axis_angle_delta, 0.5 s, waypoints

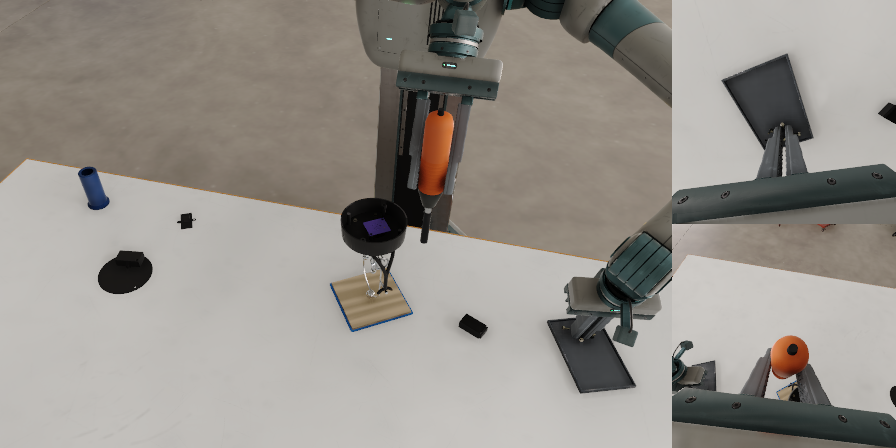R 650 90 1129, 57 0 -82, 0 -100 0, 36. L 557 382 778, -28 -5 -96, 16 -99 0, 6. Base. Camera 1274 125 1626, -71 -19 -68, -26 97 -1

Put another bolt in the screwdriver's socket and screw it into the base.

right position: -0.1 0.0 0.1; gripper: 2.6
left position: 0.0 0.0 -0.2; rotation: 0.77 -0.64 0.01 0.4; gripper: 0.0
